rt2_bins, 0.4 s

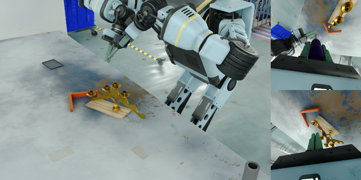R 454 -49 942, 52 14 -84, -83 33 -45, 2. L 443 87 1067, 11 -71 -70, 88 40 -27, 36. Base. Camera 1000 1012 1442, -48 -73 -48, -84 54 1

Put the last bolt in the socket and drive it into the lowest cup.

0 128 130 132 128 128 128 255 128 128 128 128 128 128 254 128 128 128
